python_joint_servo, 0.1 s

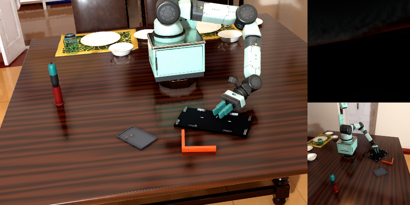R joints -80 94 -44 93 -17 45 -41, 415 104 28, 48 -83 -29, 87 50 0, 24. Camera 1885 -324 947, -87 9 -49, 14 99 -6
arm.servo_j([-1.401, 1.633, -0.760, 1.630, -0.305, 0.788, -0.712])
arm.gripper.move(0.024)

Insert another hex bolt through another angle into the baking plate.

arm.gripper.move(0.000)
